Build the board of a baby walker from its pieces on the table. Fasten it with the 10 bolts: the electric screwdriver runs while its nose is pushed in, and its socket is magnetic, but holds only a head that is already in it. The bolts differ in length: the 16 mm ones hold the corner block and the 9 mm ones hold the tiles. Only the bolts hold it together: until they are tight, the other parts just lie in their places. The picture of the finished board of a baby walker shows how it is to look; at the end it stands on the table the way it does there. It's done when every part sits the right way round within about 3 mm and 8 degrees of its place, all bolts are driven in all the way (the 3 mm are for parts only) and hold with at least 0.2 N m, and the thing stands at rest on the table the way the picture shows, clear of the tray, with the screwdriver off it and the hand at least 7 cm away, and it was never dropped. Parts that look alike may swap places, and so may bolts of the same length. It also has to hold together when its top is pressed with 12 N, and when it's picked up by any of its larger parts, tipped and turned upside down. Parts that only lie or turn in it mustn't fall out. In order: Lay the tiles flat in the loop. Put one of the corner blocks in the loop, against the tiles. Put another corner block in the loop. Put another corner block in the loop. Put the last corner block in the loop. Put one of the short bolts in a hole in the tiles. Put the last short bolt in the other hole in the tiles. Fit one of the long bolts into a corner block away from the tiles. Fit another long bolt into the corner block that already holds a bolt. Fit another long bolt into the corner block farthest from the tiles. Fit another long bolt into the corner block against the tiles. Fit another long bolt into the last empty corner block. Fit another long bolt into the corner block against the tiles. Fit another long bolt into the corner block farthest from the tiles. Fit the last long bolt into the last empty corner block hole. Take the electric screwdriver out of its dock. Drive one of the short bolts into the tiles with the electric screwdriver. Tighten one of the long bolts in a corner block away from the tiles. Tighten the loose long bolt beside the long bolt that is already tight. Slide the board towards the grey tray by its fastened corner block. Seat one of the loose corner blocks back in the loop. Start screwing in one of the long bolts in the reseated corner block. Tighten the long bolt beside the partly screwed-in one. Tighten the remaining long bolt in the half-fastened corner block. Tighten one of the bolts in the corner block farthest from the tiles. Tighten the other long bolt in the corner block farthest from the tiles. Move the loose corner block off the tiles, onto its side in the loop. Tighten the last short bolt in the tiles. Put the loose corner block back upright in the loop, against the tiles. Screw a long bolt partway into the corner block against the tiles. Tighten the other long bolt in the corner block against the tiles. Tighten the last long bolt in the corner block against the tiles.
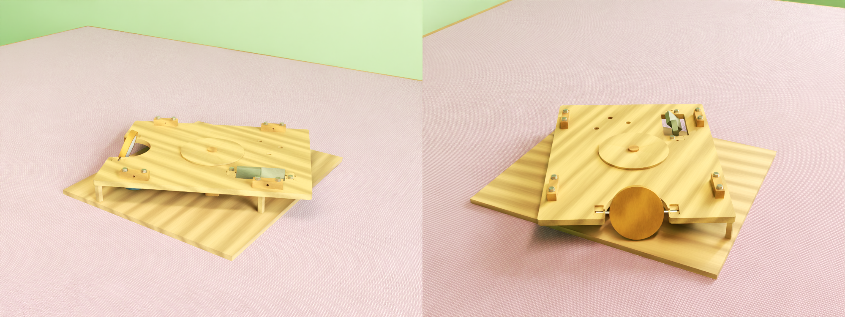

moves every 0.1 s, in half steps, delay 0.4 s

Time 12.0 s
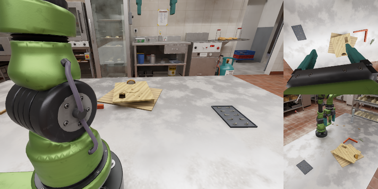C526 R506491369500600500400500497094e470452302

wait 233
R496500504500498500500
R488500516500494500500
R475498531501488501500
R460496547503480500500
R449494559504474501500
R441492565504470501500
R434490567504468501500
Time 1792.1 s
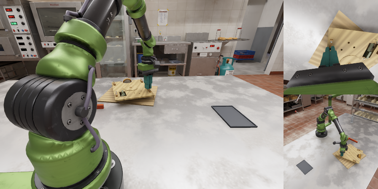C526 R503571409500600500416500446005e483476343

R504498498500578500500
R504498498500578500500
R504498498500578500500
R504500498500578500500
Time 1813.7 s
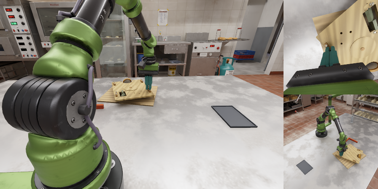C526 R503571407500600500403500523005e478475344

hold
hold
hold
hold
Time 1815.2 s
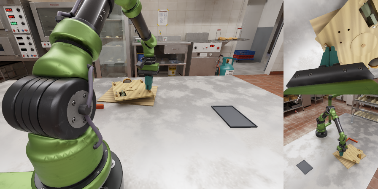C526 R503571407500600500405500532005e477475344

R503502500500500500500
hold
hold
hold
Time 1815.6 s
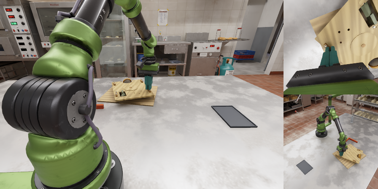C526 R503571407500600500405500532005e477475344

R500500500
hold
hold
hold
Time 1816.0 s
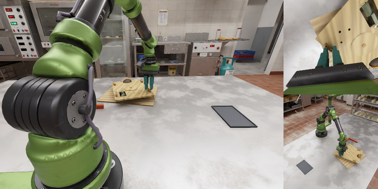C526 R504571407500600500405500532011e478475344

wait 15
R500500500500498500500
R499498501500492500500
R497498503500486500500
R499498501500476500500
R499500501500470500500
R499500501500466500500
R500500500500466500500
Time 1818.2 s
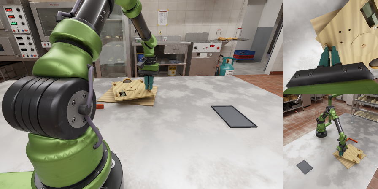C526 R504571407500600500405500531011e478475344

R500500500500466500500
R500500500500464500500
R500500500500464500500
R501500501500466500500
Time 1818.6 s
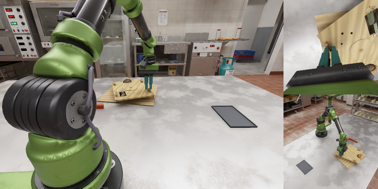C526 R503571407500600500401500513011e479475344

R500500500500466500500
R500502500500466500500
R500502500500466500500
R501500499500466500500
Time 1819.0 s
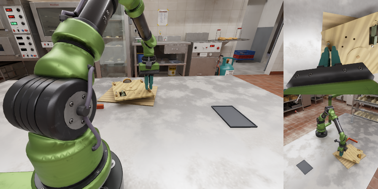C526 R503571407500600500401500484011e481475343

R500500500500466500500
R500500500500466500500
R500500500500466500500
R500500500500468500500
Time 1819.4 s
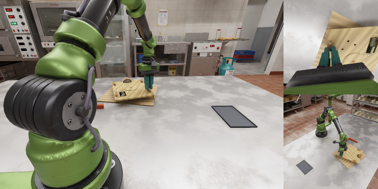C526 R503571407500600500409500459011e482475343

R500500500500474500500
R500500500500480500500
hold
R500502500500496500500
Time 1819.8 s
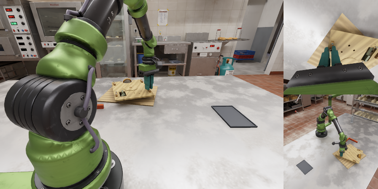C526 R503571407500600500422500437011e484475342

hold
hold
hold
hold
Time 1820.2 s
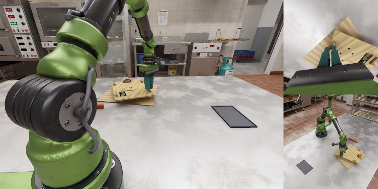C526 R503571407500600500432500427011e485475342

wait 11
R500500497
hold
hold
hold
hold
hold
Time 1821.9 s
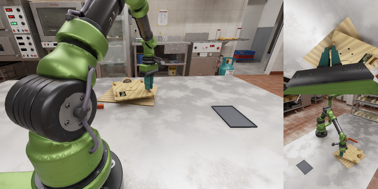C526 R503571407500600500433500426011e485475342

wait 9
R500500500500500500489
hold
hold
hold
hold
hold
hold
hold
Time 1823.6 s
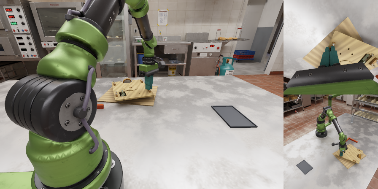C526 R503571407500600501433500426005e485475342

hold
hold
hold
hold
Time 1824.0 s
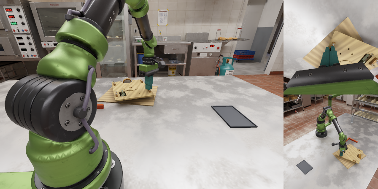C526 R503571407500600500433500426005e485475342

hold
R500502500
R499504499
R499506499
